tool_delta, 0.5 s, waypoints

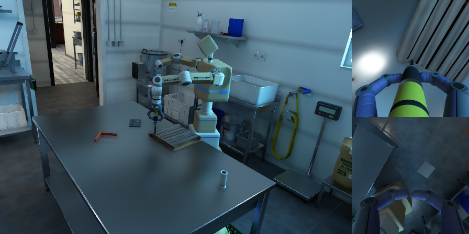R -150 803 2718, -1 100 0, 34 0 94, 6, tips 0 -12 131, 0 11 131. L -100 750 1784, -1 100 8, 95 3 -32, 25, tips 0 22 128, 0 -20 129. Base. Camera 894, 3 37 93, 100 -7 0

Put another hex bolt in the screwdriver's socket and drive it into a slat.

R500500500500500500499t500500500i500501500 L500501509500500500485t500480490i500529482 B500500500
